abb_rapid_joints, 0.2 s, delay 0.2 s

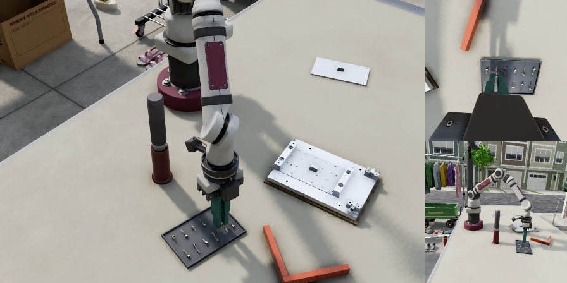R joints 41 49 89 -10 45 -37, 356 -305 31, 5 -1 -100, -30 -95 0, 6. Camera 716 -785 821, -45 57 -69, 77 63 1
MoveAbsJ [41.2,49.4,88.8,-10.0,45.2,-37.1], vmax, fine, tool0;
g_MoveTo 6.0;

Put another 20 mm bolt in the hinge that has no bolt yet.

MoveAbsJ [40.5,50.6,74.0,-11.9,73.3,-36.7], vmax, fine, tool0;
g_MoveTo 0.0;
